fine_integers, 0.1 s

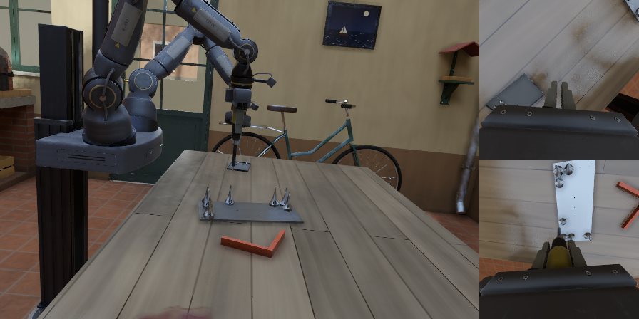R 463 -175 260, 0 10 -99, 16 -98 -10, 35. L 455 230 139, 0 -33 -94, -74 -64 23, 7. Base. Camera 482 -1251 415, 0 97 -23, 100 2 9
46317,-17513,25996,-30276,-2439,-90,3451,45487,23035,13885,25866,-11351,1938,750,0,0,0

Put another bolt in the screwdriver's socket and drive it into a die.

46221,-17926,22337,-31248,-2517,30,34,45429,28478,13351,28276,-7914,800,875,-2,0,1
